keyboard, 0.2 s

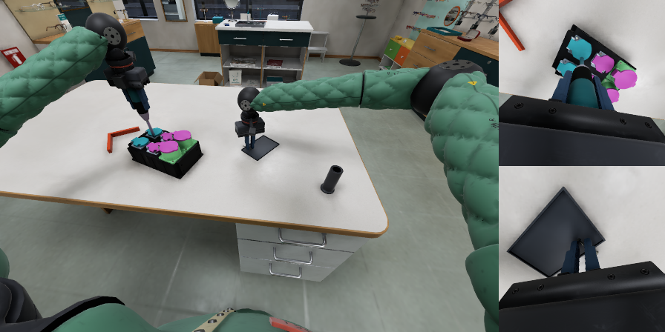R 3 510 617, 0 100 0, -95 0 -32, 11. L -382 313 600, 0 100 1, 99 1 -12, 36. Base. Camera 525, 0 72 70, 100 0 0

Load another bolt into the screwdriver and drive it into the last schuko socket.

R> r7 q3 L> x6
